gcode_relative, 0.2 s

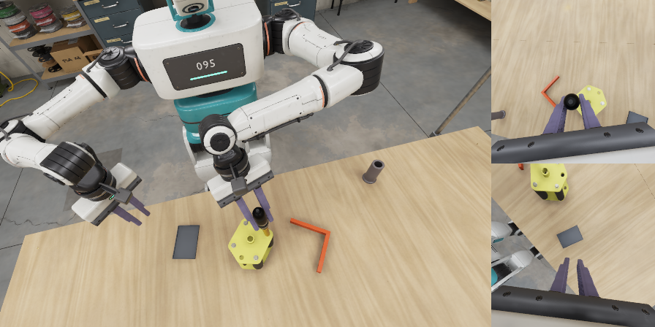R 421 -260 235, -1 0 -100, 70 -71 -1, 20. L 510 51 245, 35 19 -92, 29 -95 -9, 30. Base. Camera 712 31 799, -56 2 -83, 19 97 -11

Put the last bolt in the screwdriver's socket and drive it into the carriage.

T2 G91 G1 X-1.2 Y3.9 Z-1.0 A-1.4 B-0.3 C0.1 S19.4
